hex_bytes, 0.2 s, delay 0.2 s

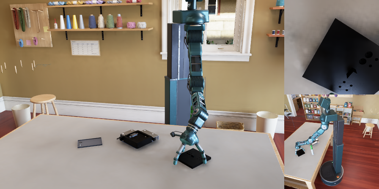R 223 767 1257, -6 100 -5, 79 8 61, 148, tips 0 -91 148, 79 46 148, -79 45 149. Base. Camera 1548, -1 30 95, 100 3 0

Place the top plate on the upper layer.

7FC7FF80280080080000080087482F7A57CC8318597C6831800800800
